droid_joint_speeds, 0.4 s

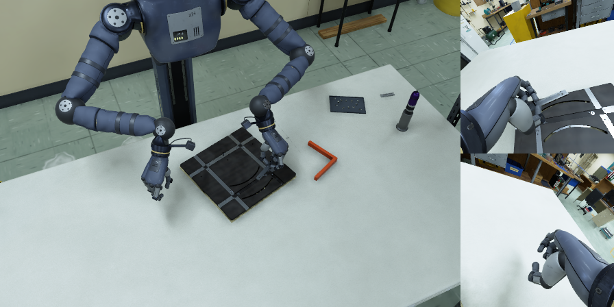R joints 49 47 -69 108 24 -92 105, 541 -261 121, 9 7 -99, 68 -73 1, 13, tips 17 27 106, 17 67 108, 6 43 74, -10 40 66, -21 39 59. L joints 44 35 -68 103 15 -75 98, 567 120 92, 15 -27 -95, -89 -45 -1, 2, tips 18 -34 107, 19 -59 108, 7 -45 63, -10 -43 56, -22 -42 51. Torso joints 736. Base. Camera 1427 -424 1369, -58 27 -77, 41 91 0

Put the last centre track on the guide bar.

[0.00, 0.00, 0.00, 0.00, 0.00, -0.01, 0.00, 0.86, 0.000, 0.000, 0.000, 0.000, 0.000, 0.000, 0.000, 0.000, 0.000, 0.000, 0.000, 0.000, 0.000, 0.000, 0.000, 0.00, -0.25, -0.18, -0.34, -0.03, 0.41, -0.23, 1.00, 0.000, 0.000, 0.000, 0.000, 0.000, 0.000, 0.000, 0.000, 0.000, 0.000, 0.000, 0.000, 0.000, 0.000, 0.000, -0.001, 0.000, 0.000, 0.000]
